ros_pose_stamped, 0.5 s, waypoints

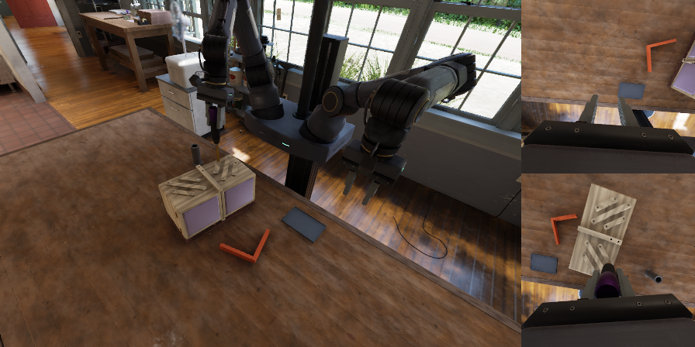R 453 -61 333, 18 5 -98, 24 -97 0, 30. L 452 440 343, 0 0 -100, 0 -100 0, 36. Base. Camera 899 502 725, -59 -47 -65, -65 76 5
right_pose: {position: {x: 0.4528, y: -0.0606, z: 0.3329}, orientation: {x: -0.988, y: -0.123, z: -0.091, w: 0.013}}
right_gripper: {position: 0.0296}
left_pose: {position: {x: 0.4521, y: 0.4399, z: 0.3430}, orientation: {x: 1.000, y: 0.002, z: 0.002, w: 0.000}}
left_gripper: {position: 0.0360}
base: {forward: 0.0000, left: 0.0000, turn_left: 0.000}

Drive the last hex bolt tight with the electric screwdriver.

right_pose: {position: {x: 0.4237, y: -0.0565, z: 0.3559}, orientation: {x: -0.988, y: -0.127, z: -0.092, w: 0.012}}
right_gripper: {position: 0.0194}
left_pose: {position: {x: 0.4522, y: 0.4399, z: 0.3430}, orientation: {x: 1.000, y: 0.002, z: 0.002, w: 0.000}}
base: {forward: 0.0000, left: 0.0001, turn_left: 0.000}
